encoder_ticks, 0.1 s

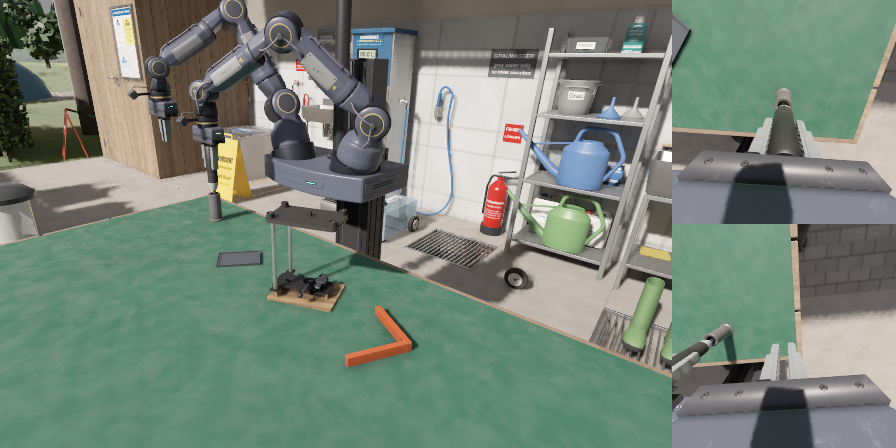R joints 22 16 -4 100 -20 57 -16, 396 -421 252, -1 0 -100, 0 -100 0, 11. L joints -51 63 4 76 -18 58 65, 363 -210 190, 0 0 -100, -1 -100 0, 32. Torso joints 564. Base. Camera 1046 920 501, -70 -61 -37, -66 75 3
2300,2229,1997,3185,1817,2694,1864,11,1464,2769,2089,2915,1846,2710,2784,32,564,0,0,2048

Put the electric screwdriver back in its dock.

2300,2229,1997,3186,1817,2694,1864,11,1466,2775,2087,2917,1845,2701,2785,0,564,0,0,2048
